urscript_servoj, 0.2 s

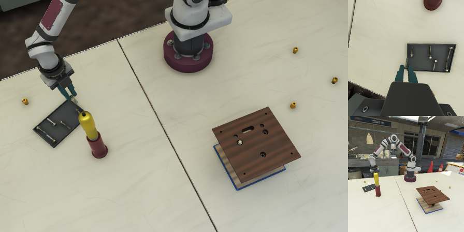R joints 85 44 94 -16 55 -119, 28 -421 56, -3 8 -100, 34 -94 -8, 11. Camera 719 -395 1005, -45 21 -87, 43 90 0
servoj([1.4920, 0.7676, 1.6349, -0.2844, 0.9516, -2.0721])
rq_move(221)

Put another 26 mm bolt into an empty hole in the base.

servoj([1.4432, 0.6682, 1.7525, -0.2374, 0.9747, -1.9479])
rq_move(255)
